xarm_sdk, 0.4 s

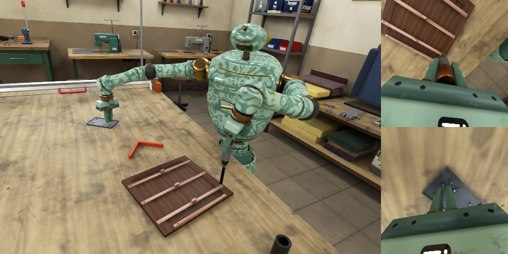R 483 -615 28, 0 0 -100, 97 -25 0, 10. L 638 109 192, -3 -22 -98, -99 10 0, 30. Base. Camera 1309 275 598, -81 -38 -45, -46 89 8
right.set_servo_cartesian([482.7, -615.5, 28.3, 179.9, -0.1, 75.4])
right.set_gripper_position(75)
left.set_servo_cartesian([638.3, 109.0, 191.9, 179.7, -12.7, -96.0])
left.set_gripper_position(234)
base.move(0.0, 0.0, 0.0)

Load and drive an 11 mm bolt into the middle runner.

right.set_servo_cartesian([481.5, -615.4, 18.3, 180.0, -0.2, 76.9])
right.set_gripper_position(76)
left.set_servo_cartesian([638.2, 110.6, 188.9, 179.8, -12.7, -96.0])
left.set_gripper_position(2)
